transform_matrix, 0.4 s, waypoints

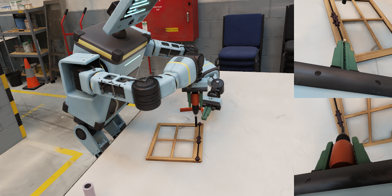R 476 -39 196, 0 0 -100, -98 -21 0, 38. L 484 85 59, -17 -87 -46, -98 19 0, 2. Base. Camera 775 -1096 755, -41 81 -42, 91 41 -11
right matrix: 0.209 -0.978 -0.002 0.476 -0.978 -0.209 0.002 -0.039 -0.003 0.001 -1.000 0.196; gripper: 0.038
left matrix: -0.083 -0.982 -0.167 0.484 -0.452 0.186 -0.872 0.085 0.888 0.003 -0.460 0.059; gripper: 0.002
base: 0.000 0.000 0.000

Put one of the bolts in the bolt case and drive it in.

right matrix: 0.209 -0.978 -0.002 0.476 -0.978 -0.209 0.003 -0.040 -0.003 0.001 -1.000 0.197; gripper: 0.000
left matrix: -0.087 -0.967 -0.238 0.489 -0.337 0.254 -0.907 0.006 0.938 0.002 -0.348 0.050; gripper: 0.003
